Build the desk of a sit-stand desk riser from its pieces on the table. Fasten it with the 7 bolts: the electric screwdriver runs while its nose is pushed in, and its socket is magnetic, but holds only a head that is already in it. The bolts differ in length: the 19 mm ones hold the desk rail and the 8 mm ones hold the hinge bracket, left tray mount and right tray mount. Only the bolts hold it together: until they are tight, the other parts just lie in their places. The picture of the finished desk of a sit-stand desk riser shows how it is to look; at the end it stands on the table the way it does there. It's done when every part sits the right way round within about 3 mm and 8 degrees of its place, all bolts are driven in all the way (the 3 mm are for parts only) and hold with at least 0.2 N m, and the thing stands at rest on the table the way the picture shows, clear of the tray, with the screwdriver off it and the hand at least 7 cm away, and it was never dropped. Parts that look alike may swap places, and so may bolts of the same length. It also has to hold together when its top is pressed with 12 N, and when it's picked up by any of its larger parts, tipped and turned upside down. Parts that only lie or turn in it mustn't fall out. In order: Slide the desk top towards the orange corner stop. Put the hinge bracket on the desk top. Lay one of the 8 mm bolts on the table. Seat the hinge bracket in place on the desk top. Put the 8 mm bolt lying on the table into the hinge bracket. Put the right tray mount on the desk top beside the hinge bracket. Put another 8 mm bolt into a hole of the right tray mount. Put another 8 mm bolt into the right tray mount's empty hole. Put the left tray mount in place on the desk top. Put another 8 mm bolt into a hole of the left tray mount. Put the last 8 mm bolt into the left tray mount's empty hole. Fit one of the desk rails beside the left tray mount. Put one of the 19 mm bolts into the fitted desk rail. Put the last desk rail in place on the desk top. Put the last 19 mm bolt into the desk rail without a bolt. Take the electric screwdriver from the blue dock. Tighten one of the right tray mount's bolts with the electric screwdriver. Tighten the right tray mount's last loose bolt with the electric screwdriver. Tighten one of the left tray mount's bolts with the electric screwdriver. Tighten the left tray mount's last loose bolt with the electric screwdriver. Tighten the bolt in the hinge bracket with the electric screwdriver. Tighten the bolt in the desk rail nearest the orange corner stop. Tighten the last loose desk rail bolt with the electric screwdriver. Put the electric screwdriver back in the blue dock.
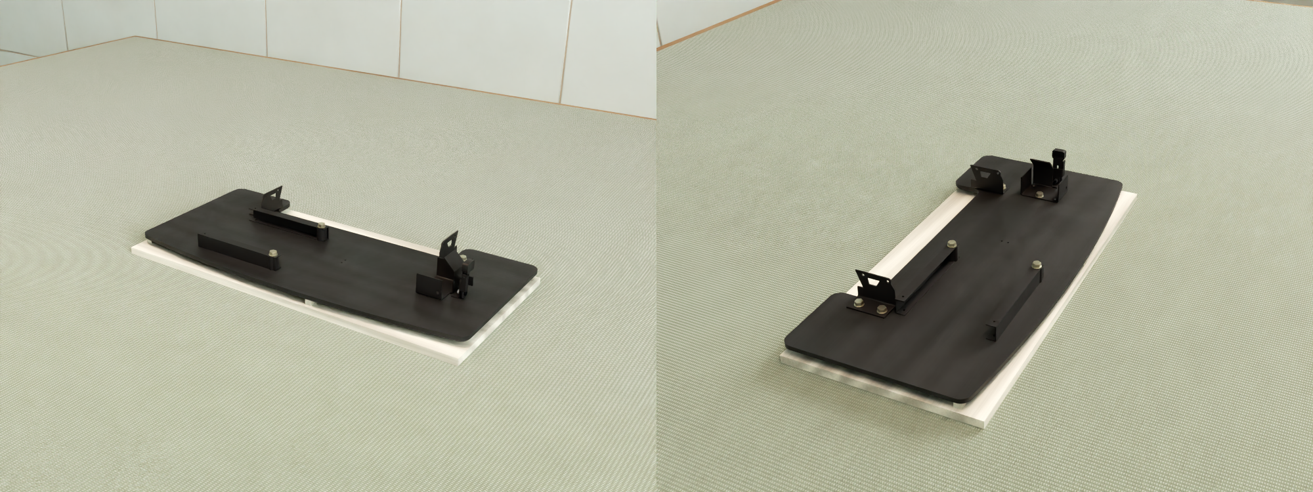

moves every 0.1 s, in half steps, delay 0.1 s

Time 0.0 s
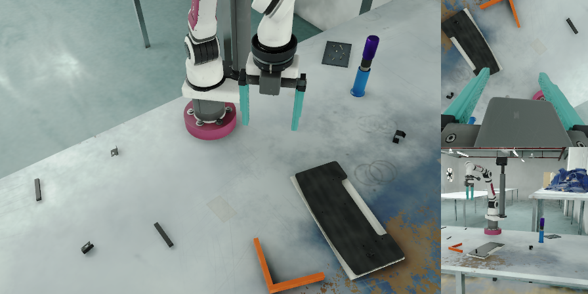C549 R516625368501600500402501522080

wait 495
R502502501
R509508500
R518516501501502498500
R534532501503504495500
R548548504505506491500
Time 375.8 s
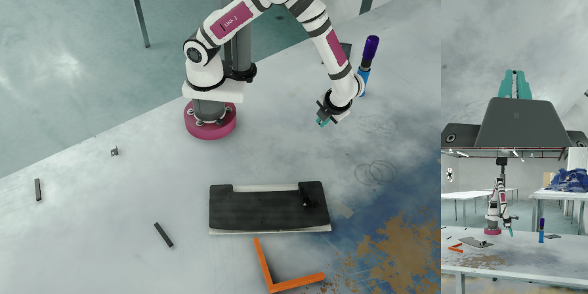C549 R563700436496592539444466576006

R470502394473518512500
R468500395471518511500
R466496394472518509500
R464498393470518508500
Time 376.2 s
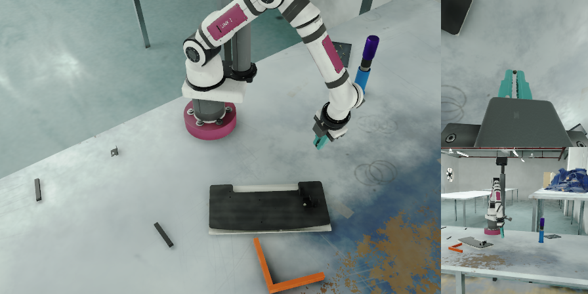C549 R557701414493597522457477587006

R461500393470518508500
R459502397473518508500
R461504409475516507500
R468508431478512506500
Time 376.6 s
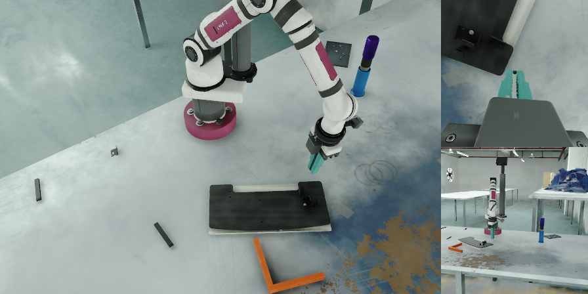C549 R549701393490599506470492595006

R477516455484508505500
R486526476
R494530490
R499522497
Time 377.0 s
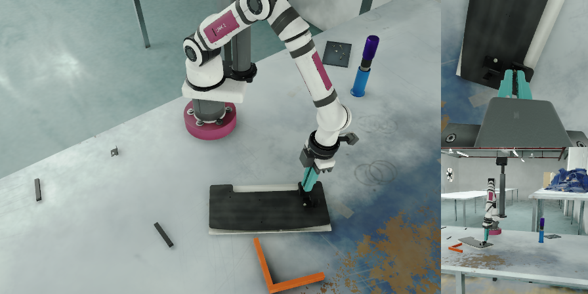C549 R545705385487599498474499597006

R500514500
hold
R500502500
hold
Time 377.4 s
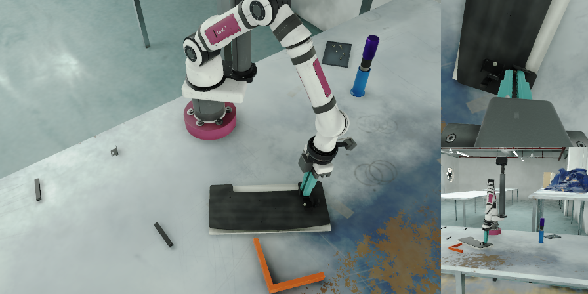C549 R545707385487599497474499597006

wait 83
R500502500
R503504499
R503504499501500498500
hold
hold
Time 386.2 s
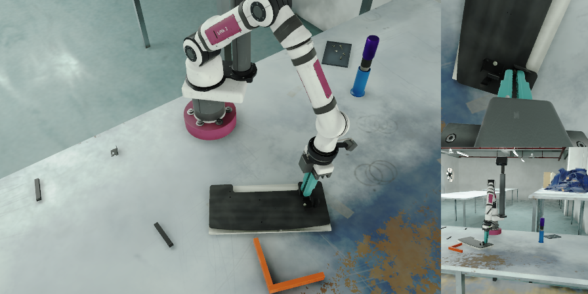C549 R545708385488599498474499597006

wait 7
R500502500
R500508500
R500512500
R500510500
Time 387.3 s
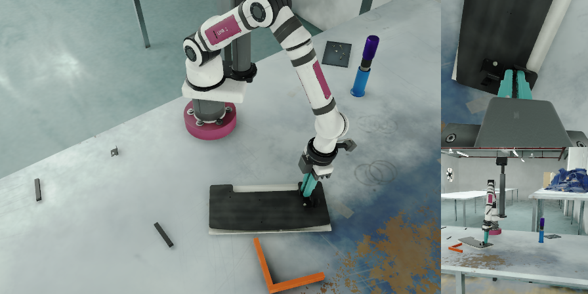C549 R545709385488599498474499597006

hold
hold
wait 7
R500502500500500500515
R500502500500500500504
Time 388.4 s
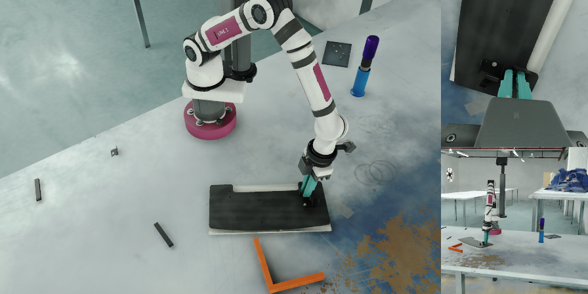C549 R545710385488599498474499597006

hold
hold
hold
hold
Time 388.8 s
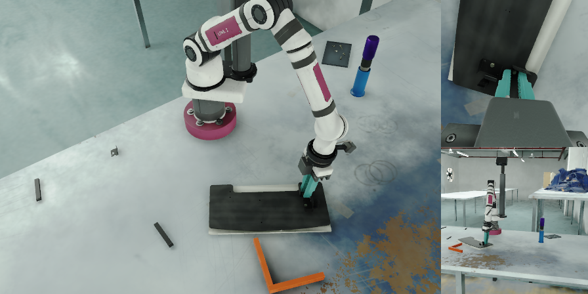C549 R545710385488599498474499597010

hold
hold
hold
hold
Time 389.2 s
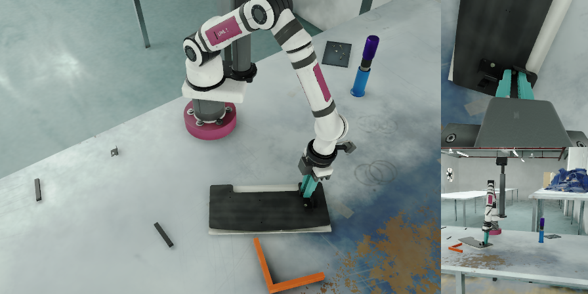C549 R545710385488599498474499597010

hold
hold
hold
hold
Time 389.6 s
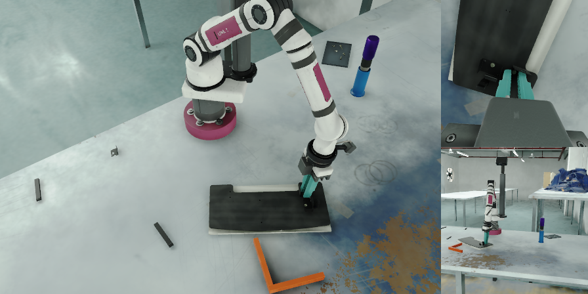C549 R545710385488599498474499597010

hold
R500494500
R502484501
R502480501
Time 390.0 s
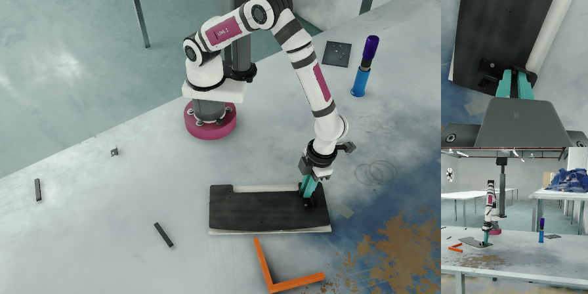C549 R545709385488599498474499597010

hold
hold
hold
hold
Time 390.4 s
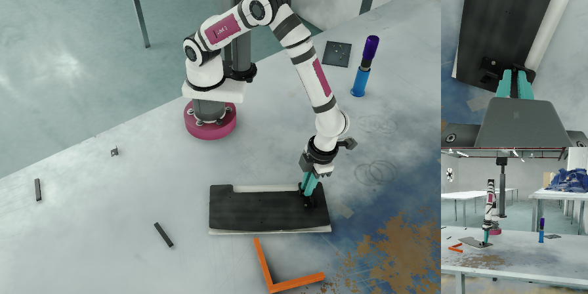C549 R545707385488599498474499597010

hold
hold
hold
hold
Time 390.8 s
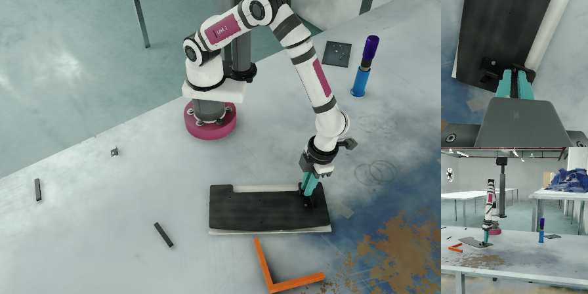C549 R545707385488599498474499597010

hold
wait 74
R502496501
R508482507500498500500
R514470515502494501500
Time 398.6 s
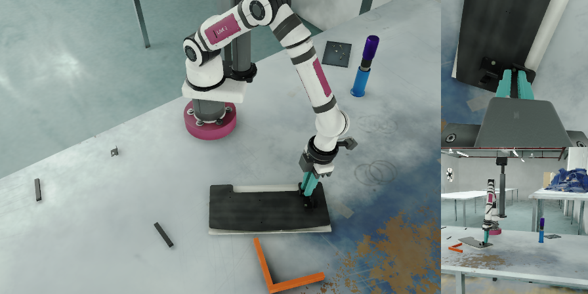C549 R546706386488599498474499597010

R525470533501488503500
R538476551501480503500
R547486572503472504500
R550494586504466505500
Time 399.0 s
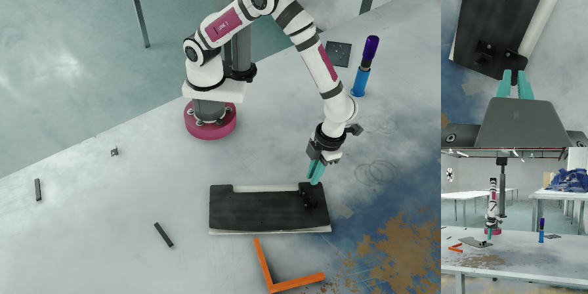C549 R552701394487599496464499593010

R547498595504464505500
R542500601504462505500
R534500602504462505500
R530500602504462505503
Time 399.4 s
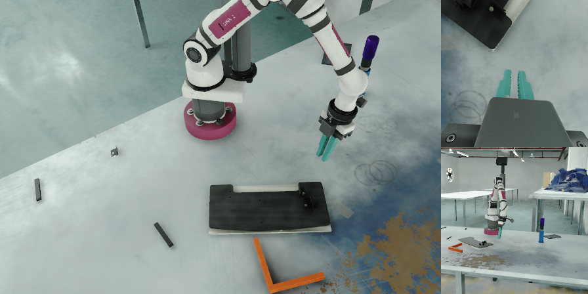C549 R560700410485599494444496583010

R524498601504464505500
R515498600504464505500
R510498597502464505500
R507498598502462505500
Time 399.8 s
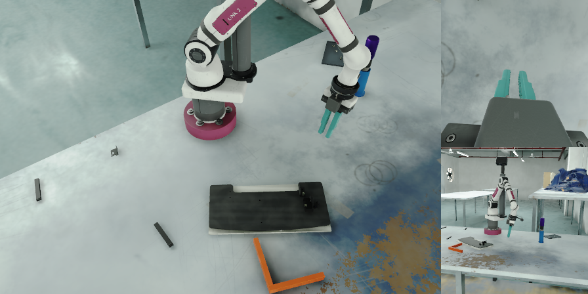C549 R565699431483598491424493565013

R502498598503462506500
R500498598504464505500
R501500597504464505500
R503502596505462503500
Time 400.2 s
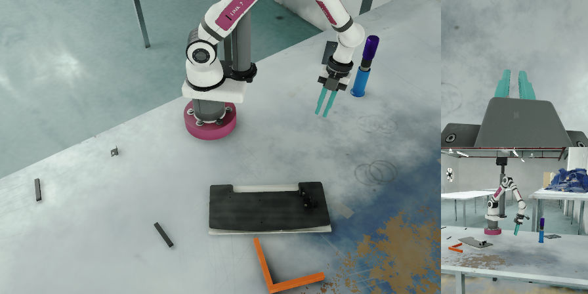C549 R566699451482597486410489542013

R508502596507462499500
R516502598511462497500
R521500601514462496500
R522500604514462496500
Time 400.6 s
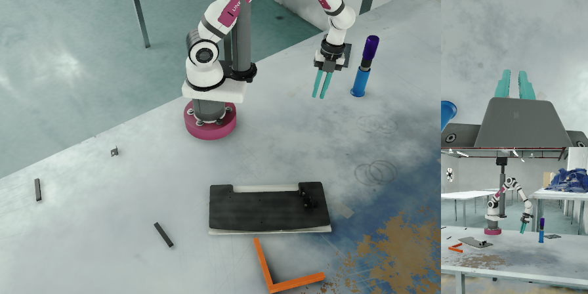C549 R568699473487598485401488512013

R523500607515464494500
R527502607515468494500
R539504602516478495500
R550506595518488496500
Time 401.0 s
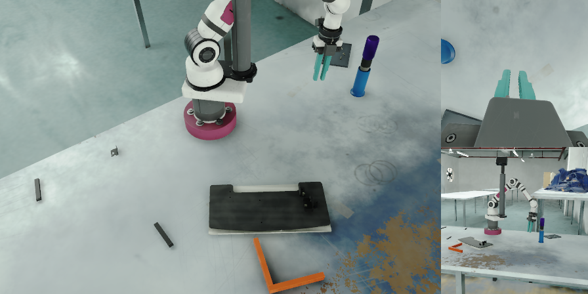C549 R574699495493599491401492487013

R565506585518498496500
R570508579520504497500
R570508579522508498500
R569508582523508497500
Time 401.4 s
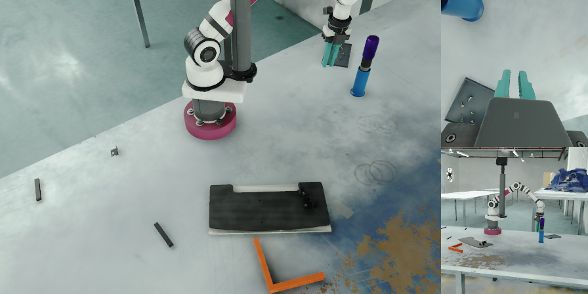C549 R586700512494600502401494486013

R562508581523506497500
R556506580523504497500
R550504579524502498500
R544504577525502496500
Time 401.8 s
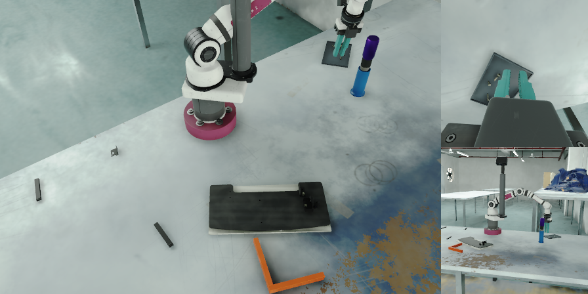C549 R598701529495598517401497489013

R537506569524502498500
R529510555522500498500
R520520539515500497500
R511530525511500497500
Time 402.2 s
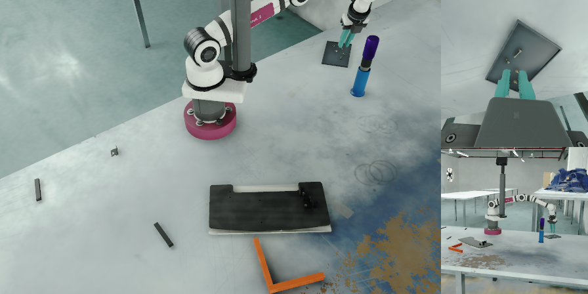C549 R604702541495595530401498488013

R507530513
R503524502
R503512499
hold
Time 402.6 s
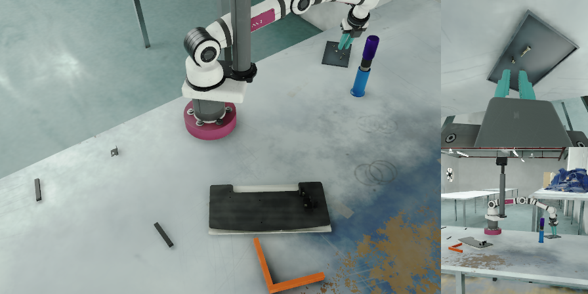C549 R606708544496594534401500488013

hold
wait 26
R500502500
R501506498
R504510497500498500500
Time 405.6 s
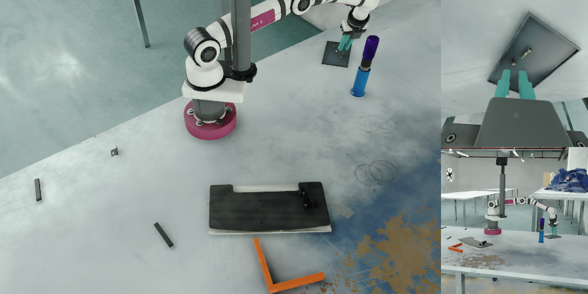C549 R606708544496594534401500488013

R504512497
R502510497
R501508498
R501506498
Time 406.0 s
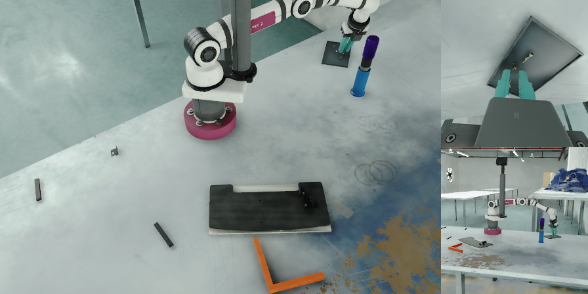C549 R607711543496594534401500487013

R500504500
R500502500
R500502500
R500504500
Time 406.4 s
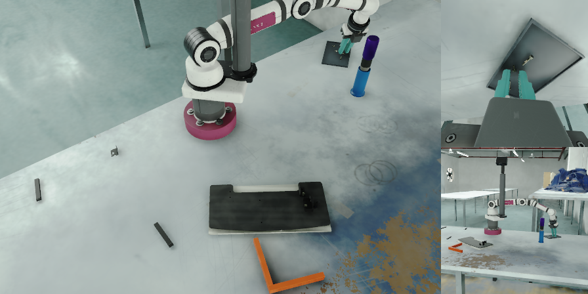C549 R607712543496594534401500488013

R501504498
hold
R502502501
R501504503
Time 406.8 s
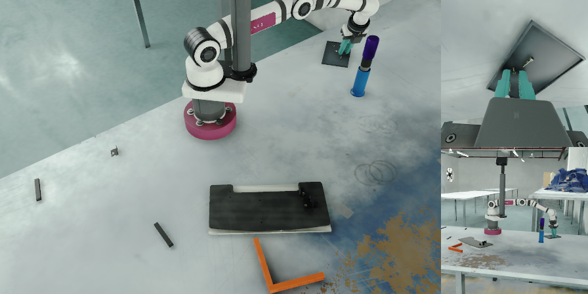C549 R607712543496594534401500488013

R500504500
hold
R498504499
hold
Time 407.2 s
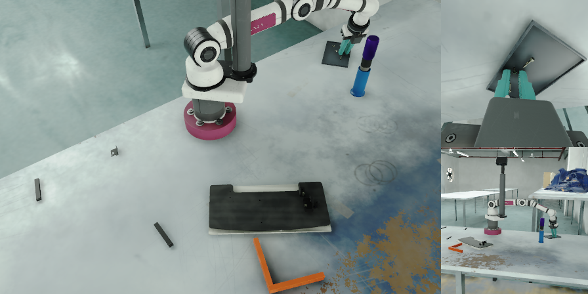C549 R607713543496594534401500488013

hold
hold
hold
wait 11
R500504500499500502487
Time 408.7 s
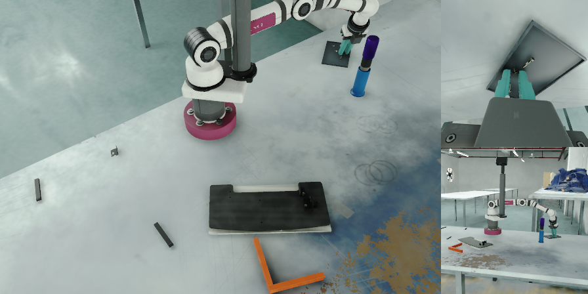C549 R607713543496594534401501488013

hold
R500504500500500500500
hold
hold
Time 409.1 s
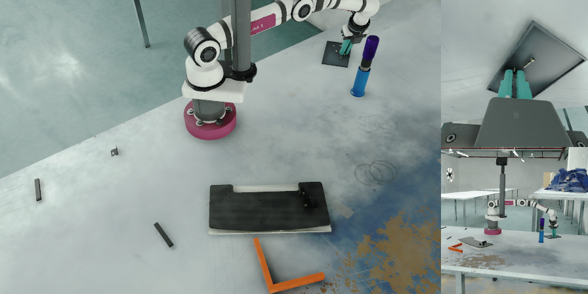C549 R607713543496594534401500488006

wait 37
R498496499
R498484499
R494482494499494502500
R485490487497484501500
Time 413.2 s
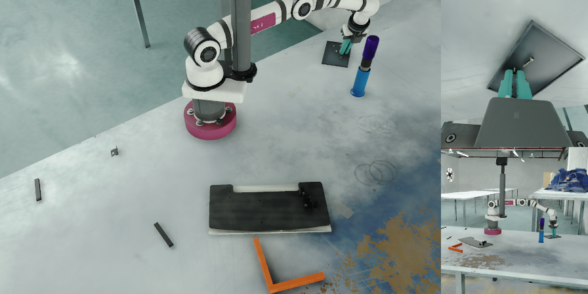C549 R607711543496594534401500488006

R466496474497458501500
R452498464497434501500
R452498464499426502500
R462498469501434503500
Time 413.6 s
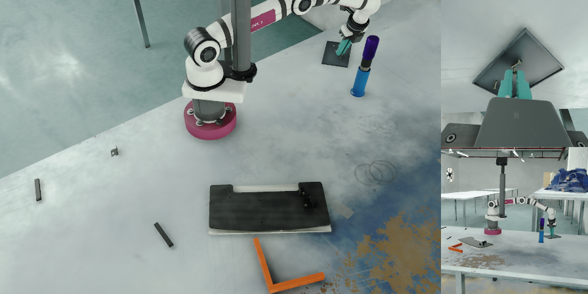C549 R600710537486594529411501455006

R479502481503456504500
R492508491
R497512498
R500512500
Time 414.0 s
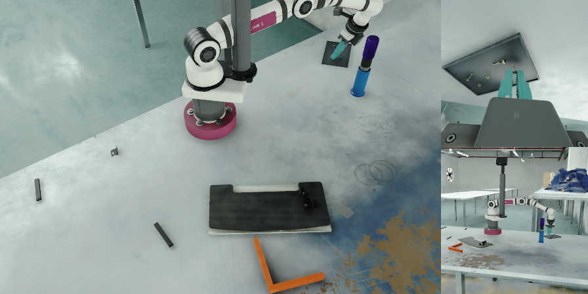C549 R596711534477594526425500434006

R500510500
hold
R500502500
R500502500500500500514
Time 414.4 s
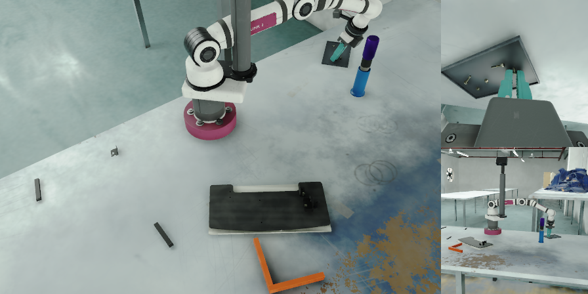C549 R596712534477594526425500434006

R500500500500500500507
hold
hold
hold
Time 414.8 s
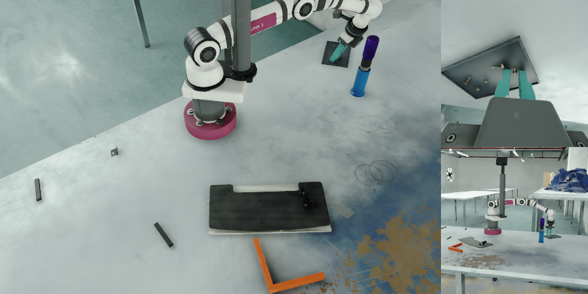C549 R596712534477594526425500434013

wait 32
R500488500499496497500
R497474498497492496500
R491474495494478494500
R487484490489464491500
R485492487482446487500
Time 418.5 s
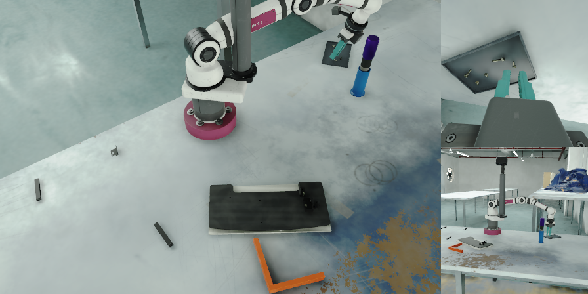C549 R596709533478595523430501428013

R481496485478434486500
R485498482476424486500
R489496482475422488505
R494494483474420490500
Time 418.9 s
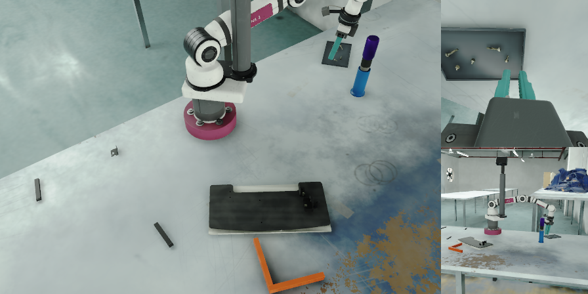C549 R593707530484599497474493404013

R497494485473420491500
R501496489471420495497
R504494493468422496500
R508494498467422497500
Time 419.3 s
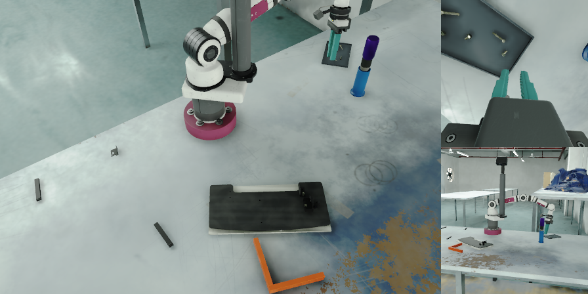C549 R593706527496597475523477405018

R512492502467422497500
R513492505465424501500
R513492510462426502500
R511494509459428504500
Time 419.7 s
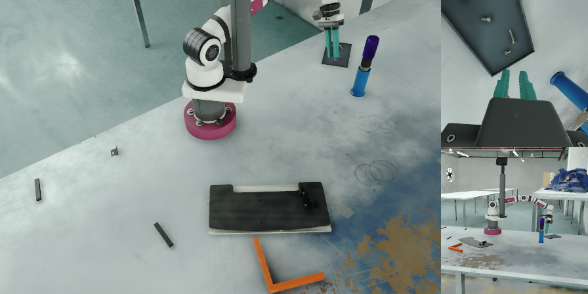C549 R595705528517589457567458439015

R510494506456430505500
R507494499452434508500
R504494497448438510500
R501496498445440513500
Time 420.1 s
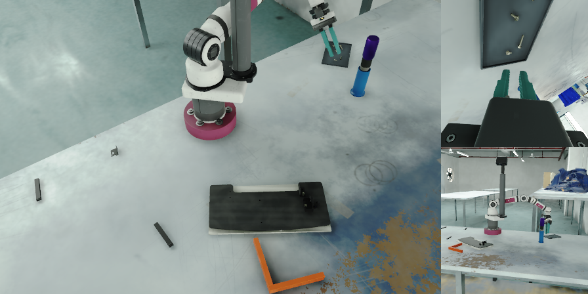C549 R597704529539574445587451495015

R499496502444440514500
R501496507442442513500
R501496514442444513500
R499498518447448512500
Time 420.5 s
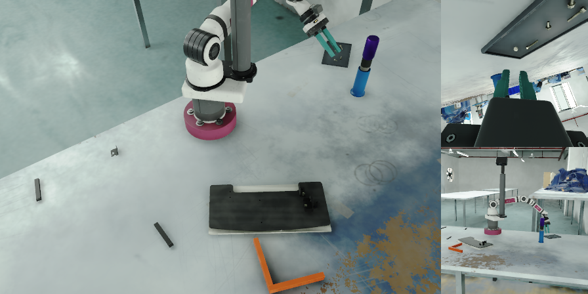C549 R597703530558556440581469549015

R498502520453456510500
R499512518467468506500
R500524512479482504500
R499526506490490501500
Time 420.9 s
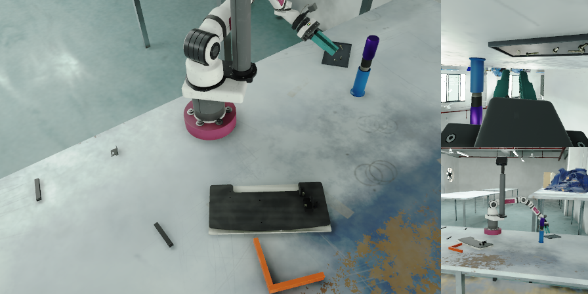C549 R596704534573541445562496578015

R499520502
R498514499
hold
hold
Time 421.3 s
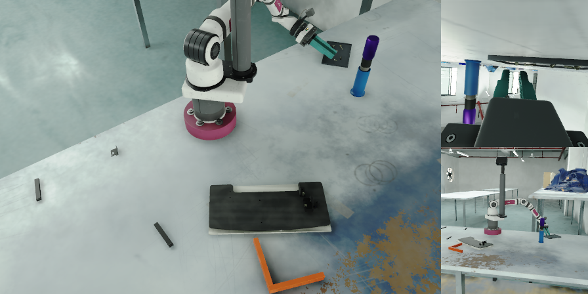C549 R596709534575539446558500581015

hold
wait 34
R502502501
R503506502
R505508498
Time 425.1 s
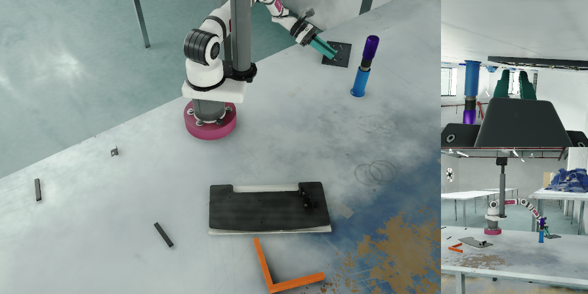C549 R596709535575539446558500581015

R506510497
R506508497
R504506497
R503504499
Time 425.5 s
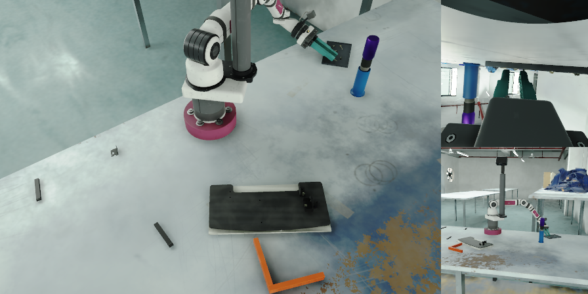C549 R597711534575539446559500581015

R503504499
R503504499
R503504499
R503504499
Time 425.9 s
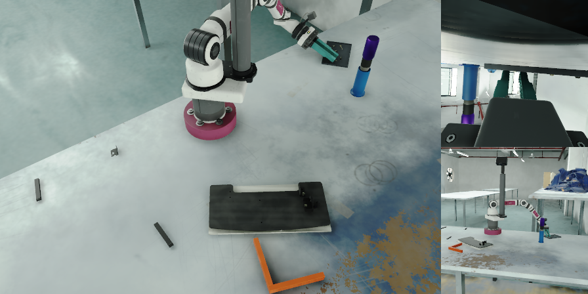C549 R598712534575539446559500581015

R504504497
hold
R501504498
R501504498
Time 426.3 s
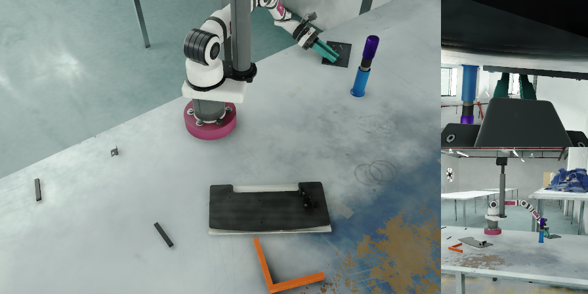C549 R599712534575539446558500581015

R500500500
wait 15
R498500499500500500485
hold
hold
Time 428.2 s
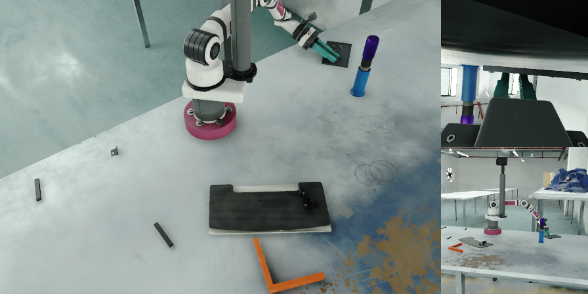C549 R599712533575539446558500581015

hold
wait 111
R500496500
R499484502
R500470496503504499500
